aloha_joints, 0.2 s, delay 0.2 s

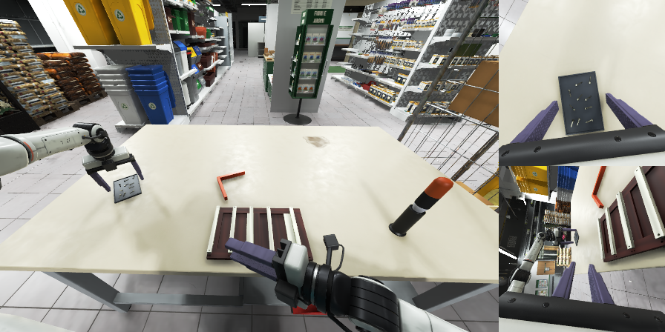R joints 41 40 -77 130 -144 25 106, 323 109 128, 21 93 -29, -11 -28 -95, 30. L joints 92 63 -116 43 -77 63 30, 506 676 31, 14 16 -98, 77 -64 0, 112. Torso joints 301. Base. Head 16 38. Camera 153 24 522, 76 22 -61, 28 -96 0
[1.598, 1.092, -2.027, 0.754, -1.346, 1.105, 0.527, 0.88, 0.715, 0.704, -1.340, 2.276, -2.512, 0.434, 1.852, 0.24, 0.301, 0.000, 0.000, 0.000, 0.279, 0.662]

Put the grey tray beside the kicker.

[1.587, 1.110, -2.031, 0.790, -1.354, 1.082, 0.546, 0.88, 0.715, 0.704, -1.340, 2.275, -2.512, 0.433, 1.852, 0.24, 0.301, 0.000, 0.000, 0.000, 0.279, 0.662]
